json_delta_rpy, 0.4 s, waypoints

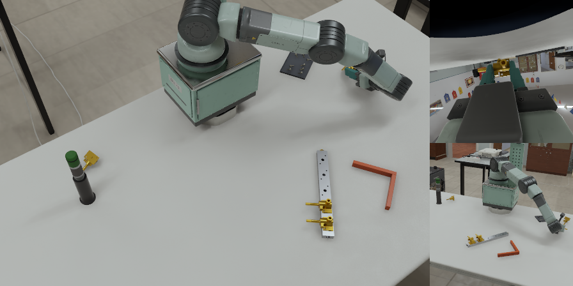R 177 498 29, -89 14 -44, -16 -99 0, 35. Camera 962 -648 1276, -50 35 -79, 57 82 0

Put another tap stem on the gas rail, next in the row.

{"arm": {"position": {"x": 39.8, "y": -30.3, "z": 47.9}, "rotation": {"roll": 11.6, "pitch": -0.1, "yaw": 5.8}, "grip": 0.00}}
